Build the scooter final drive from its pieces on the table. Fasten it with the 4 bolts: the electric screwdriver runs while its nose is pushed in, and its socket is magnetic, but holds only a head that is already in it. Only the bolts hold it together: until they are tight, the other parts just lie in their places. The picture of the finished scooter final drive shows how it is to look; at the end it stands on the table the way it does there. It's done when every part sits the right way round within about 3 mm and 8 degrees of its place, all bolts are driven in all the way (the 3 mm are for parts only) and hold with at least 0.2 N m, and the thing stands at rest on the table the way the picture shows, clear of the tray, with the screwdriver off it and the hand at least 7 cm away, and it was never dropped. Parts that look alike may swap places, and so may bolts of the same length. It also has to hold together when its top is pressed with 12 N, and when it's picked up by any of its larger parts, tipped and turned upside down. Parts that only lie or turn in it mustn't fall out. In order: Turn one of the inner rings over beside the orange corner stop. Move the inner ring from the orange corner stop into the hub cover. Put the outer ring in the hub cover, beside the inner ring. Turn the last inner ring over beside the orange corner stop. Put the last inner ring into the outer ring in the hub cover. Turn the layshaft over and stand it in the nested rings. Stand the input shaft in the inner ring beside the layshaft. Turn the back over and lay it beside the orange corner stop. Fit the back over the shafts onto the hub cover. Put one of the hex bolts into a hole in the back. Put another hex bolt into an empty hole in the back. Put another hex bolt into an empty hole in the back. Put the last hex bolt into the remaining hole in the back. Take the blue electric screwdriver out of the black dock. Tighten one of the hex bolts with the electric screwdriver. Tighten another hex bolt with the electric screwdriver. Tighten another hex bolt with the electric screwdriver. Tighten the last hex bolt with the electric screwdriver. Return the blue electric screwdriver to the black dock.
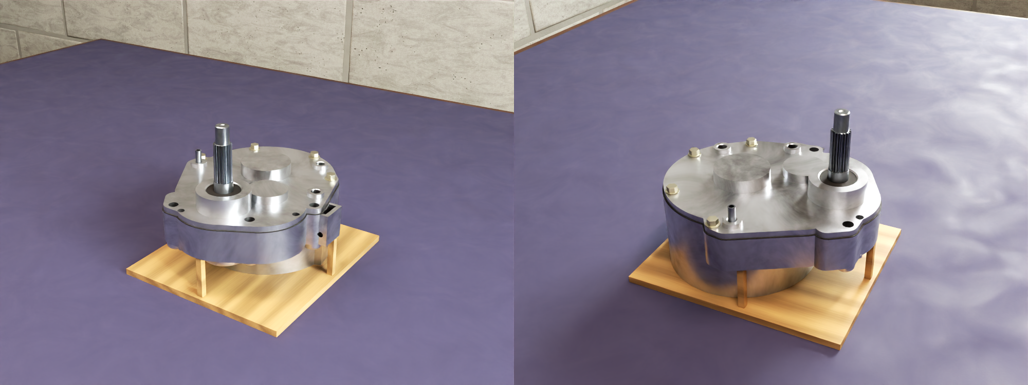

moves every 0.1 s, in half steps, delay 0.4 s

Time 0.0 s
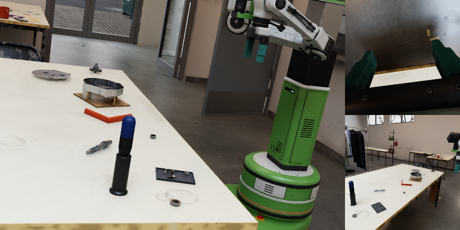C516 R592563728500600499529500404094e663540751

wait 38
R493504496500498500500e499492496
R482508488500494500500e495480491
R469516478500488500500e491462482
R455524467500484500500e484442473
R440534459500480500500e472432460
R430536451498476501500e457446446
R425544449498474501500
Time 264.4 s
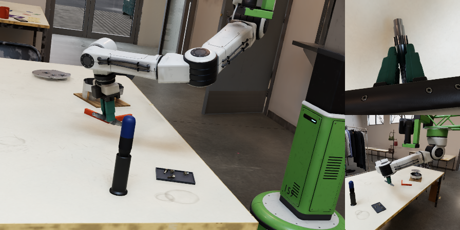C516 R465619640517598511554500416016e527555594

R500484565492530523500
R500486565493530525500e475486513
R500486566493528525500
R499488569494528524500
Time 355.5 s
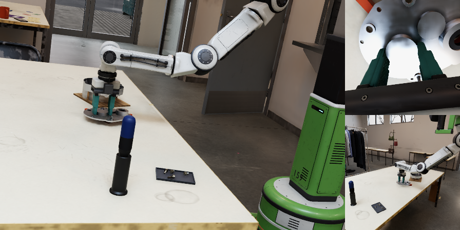C516 R454631684500600500592500538048e537564680

R517436539500530500500
R519446546502534499500
R521454552501538498500
R521460552501540498500
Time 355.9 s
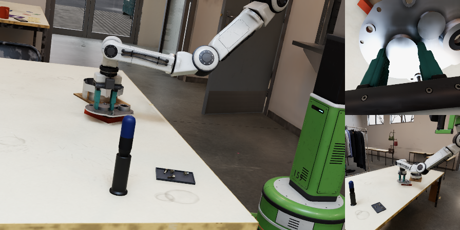C516 R455624686500600499594500533048e538565679

R519464553500540500500e499498496
R521466550500538500500
R522464548501538498500
R523464550501540498500
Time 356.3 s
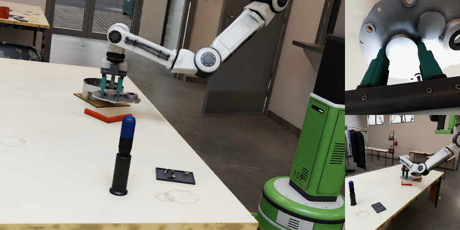C516 R459612697500600499600500506048e540566679

R521464550500540500500e491492496
R521466550500540500500e485480485
R521466550501540498500e479466477
R521466552501540498500e474458474
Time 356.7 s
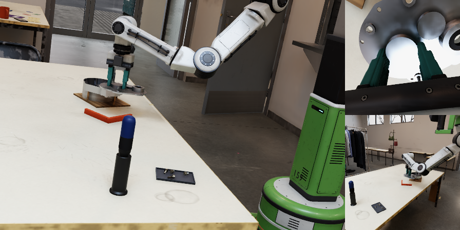C516 R464606707500600499597500477048e540566679

R521466552500538500500e470454475
R519468546500536500500e471454477
R518470541499532498500e470456484
R513474532501526498500e476462488
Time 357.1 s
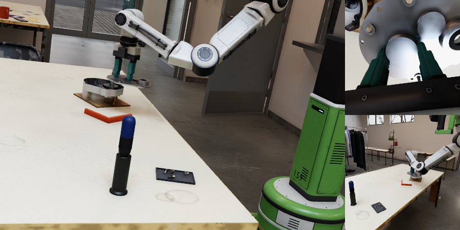C516 R467600716499600499588500453048e537562677

R509480523501518498500e481470493
R505486511
R504492505500502500500
hold
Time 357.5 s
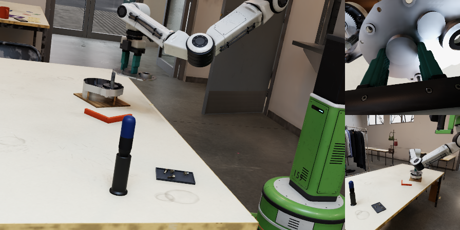C516 R472594726499600499573500432048e532554672

hold
R499496498499500498500
hold
R500496500
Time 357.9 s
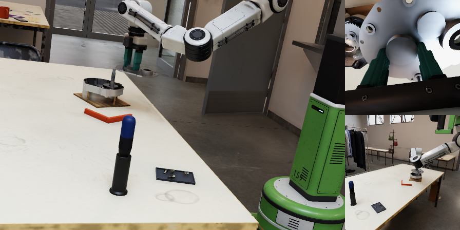C516 R473592729499600500567500426048e530550671

hold
hold
hold
hold
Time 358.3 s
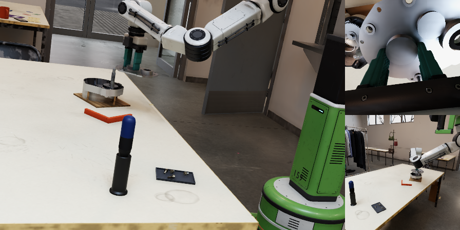C516 R473592729500600500567500426048e530550671

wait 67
R495496505e490490501
R487496514e481480505
R472496527e467468516
R457496537
R442496552e447466555
R431494563
R424492569
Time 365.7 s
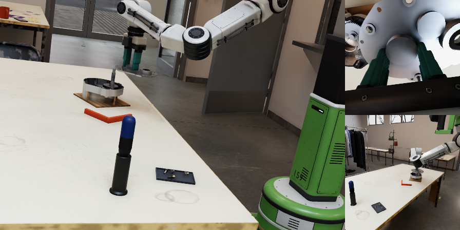C516 R472592731500600500567500426048e528548672

R422494570
R425496565
R434500560
R449506548
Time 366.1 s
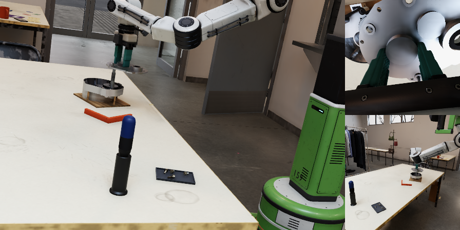C516 R458592743500600500567500426048e515540687

R464514535
R476518519
R488520508
R496516501
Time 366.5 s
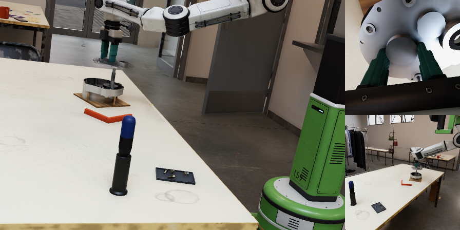C516 R443593756500600500567500426048e507533705

R499510498
R501504498
R501498498499500498500
hold
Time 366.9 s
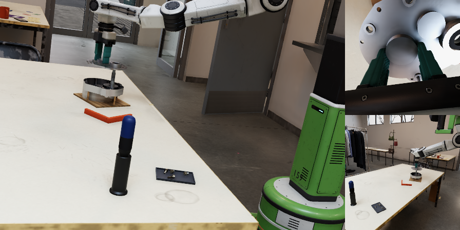C516 R439597759500600500567500426048e506532711

hold
hold
hold
hold
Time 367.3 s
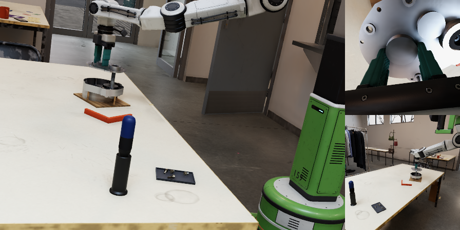C516 R439599759500600500567500426048e506533711

R500498500
R500500500
R502504499
R502506499
R500508500
R501508502
R501508502
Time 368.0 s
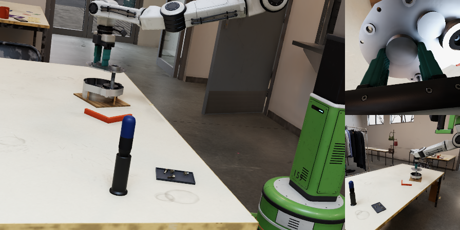C516 R439599759500600500567500426048e507533712

R501506502
R501506502
R502506501
R502508499
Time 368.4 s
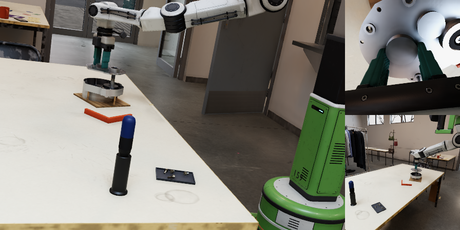C516 R439601759500600500567500426048e507534712

R501508498
R501508498
R500508500
R500508500
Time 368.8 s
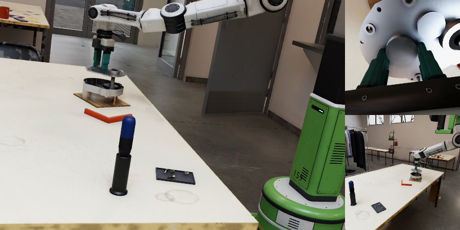C516 R439604759500600500567500426048e507535713

R502506499
R501506498
R499506498
R500508500
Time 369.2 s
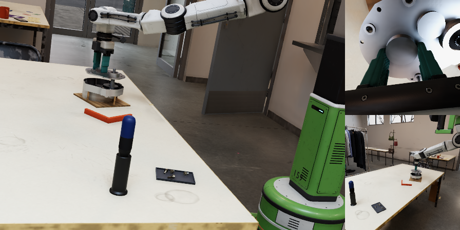C516 R439606759500600500567500426048e507536714

R500506500
R502506499
R502508499
R502508501
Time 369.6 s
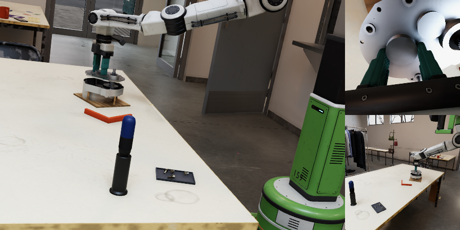C516 R439609759500600500567500426048e508536715

R501508502
R501506502
R502506499
R502504499
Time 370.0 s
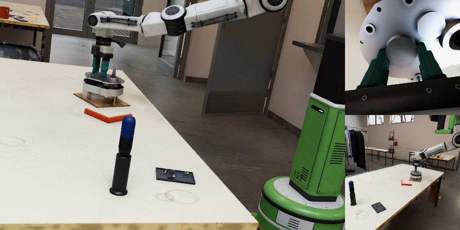C516 R439612759500600500567500426048e508537716

R502504499
R501504502
R501502502
R501504502
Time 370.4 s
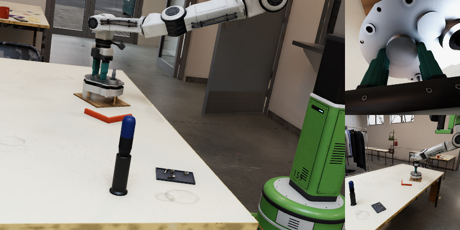C516 R439614759500600500567500426048e508537717

R501506502
R500496500500500500500
hold
R500494500
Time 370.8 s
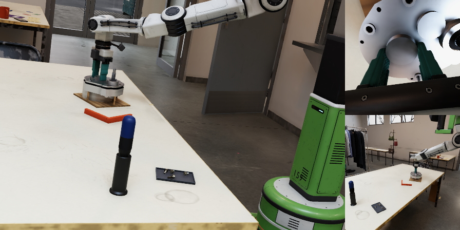C516 R439615759501600499567499426048e508537718

hold
hold
hold
hold
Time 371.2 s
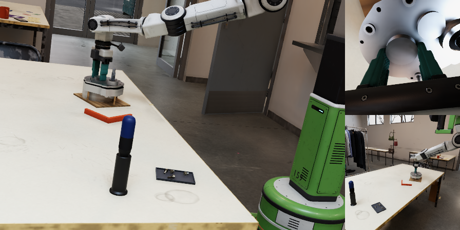C516 R439615759501600499567499426048e508537718

hold
hold
R502494501
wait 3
R500496500
R500498500
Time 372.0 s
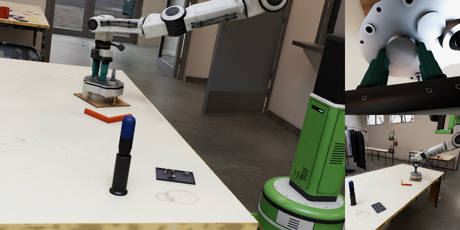C516 R439615759500600499567499425048e508538718

R502502499
R502502499
R502506499
hold
R500496500
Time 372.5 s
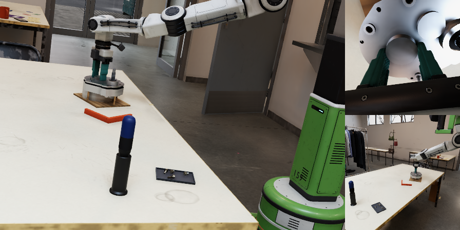C516 R439615759501600499567499426048e508537719

hold
hold
hold
hold
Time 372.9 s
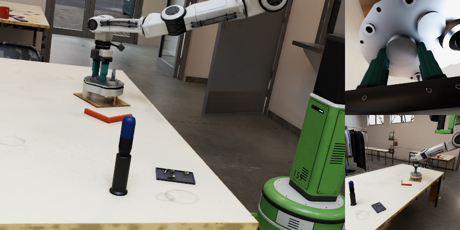C516 R439615759501600499566498425048e508537719

hold
hold
hold
hold
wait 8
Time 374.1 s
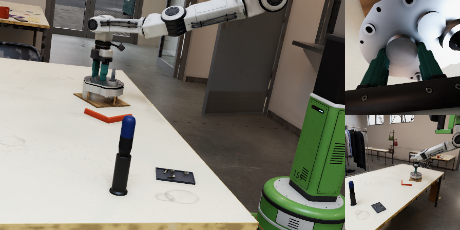C516 R439615759501600499567499426048e508537718

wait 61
R502494501500500500500
R502494499499500502500
R501494498497500505500
R501494498497500505500
hold
R501496498498500501500
hold
hold
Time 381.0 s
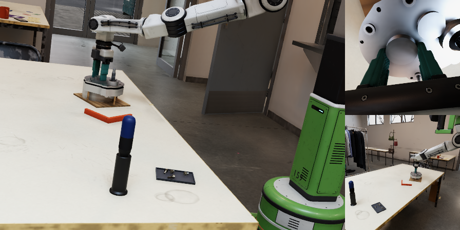C516 R439615759498600498567500425048e509539716

hold
hold
hold
hold
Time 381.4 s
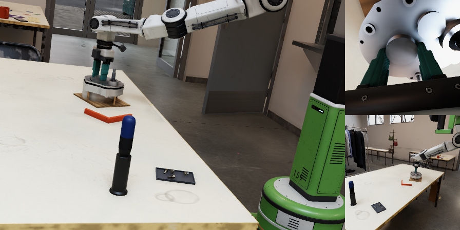C516 R439614759497600498567500426048e509539715

hold
R500498500
hold
hold
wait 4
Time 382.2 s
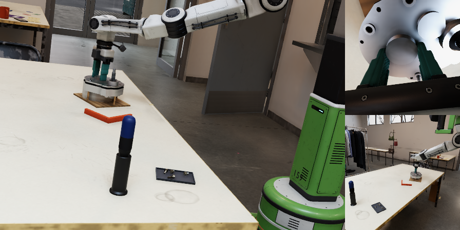C516 R439615759497600497567500426048e509539716

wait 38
R502496499
R502494499
R500494500
R500492500
hold
hold
R501496502
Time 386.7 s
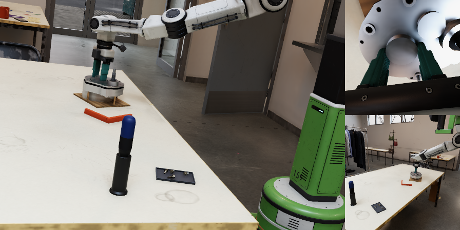C516 R439614759497600498567500426048e509539715

hold
R502498501
R502500499
R500502500
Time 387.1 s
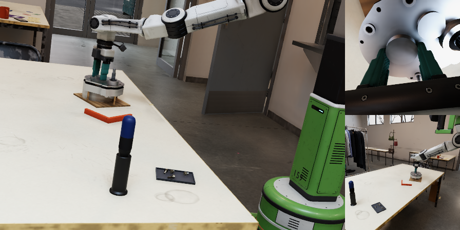C516 R439614759497600498567500426048e509539715

R500502500
R500504500
R500506500
R500496500
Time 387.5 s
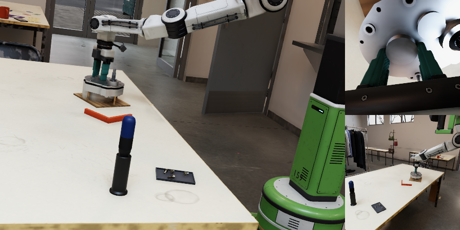C516 R439614759497600498567500425048e509539715

hold
hold
hold
hold
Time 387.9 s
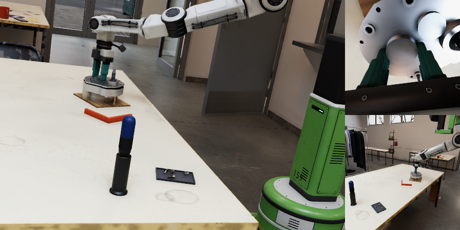C516 R439615759497600497566499425048e509539717

hold
hold
hold
hold
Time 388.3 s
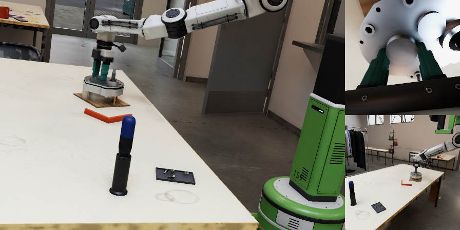C516 R439615759497600497567500425048e509539716

hold
R500494500
R500492500
hold
R500492500
hold
R502496499
R502498499
R500500500
R500500500
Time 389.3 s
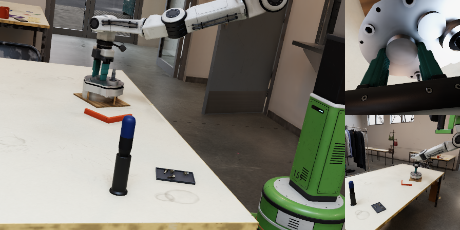C516 R439614759497600498567500425048e509539715

R500500500
R500502500
R502502499
R502502499
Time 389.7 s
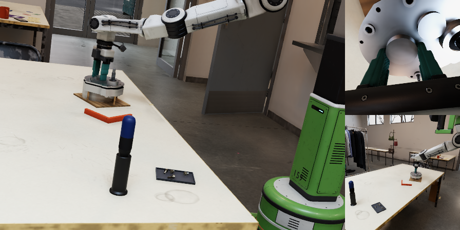C516 R439615759497600498567500426048e509539716

R500500500
R500500500
R502498499
hold
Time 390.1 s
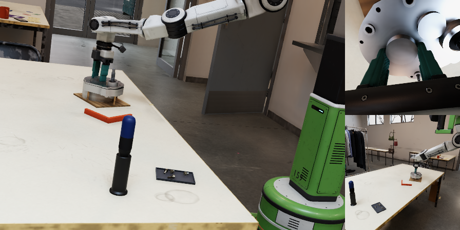C516 R439616759497600497567500425048e509539716

hold
hold
hold
hold
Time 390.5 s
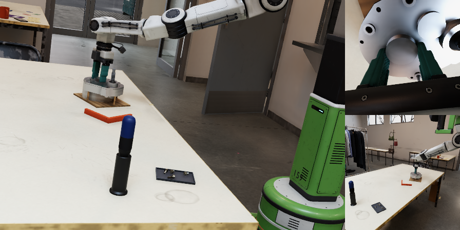C516 R439616759497600498567500426048e509539717

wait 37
R500500500501500502514
R500500500501500502510
R502500499500500500500
hold
hold
